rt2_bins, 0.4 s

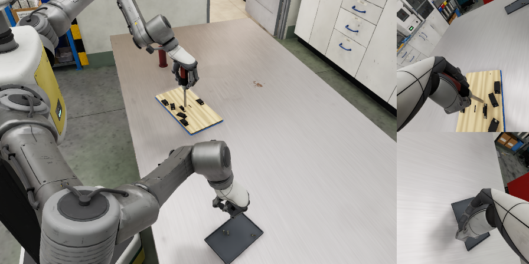R 539 -419 61, -28 15 -95, 83 -46 -32, 0, tips 18 43 122, 20 55 123, 7 48 70, -11 46 62. L 575 114 152, -1 5 -100, -76 64 4, 19, tips 15 -30 134, 26 -66 135, 7 -66 135, -11 -47 60. Base. Camera 327 -848 794, 22 70 -67, 95 -30 0

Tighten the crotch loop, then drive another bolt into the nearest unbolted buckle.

0 142 153 135 163 129 216 254 128 128 128 128 128 128 128 128 128 128 128 128 128 128 128 128 128 128 245 128 127 129 128 128 128 128 128 128 128 128 128 128 128 128
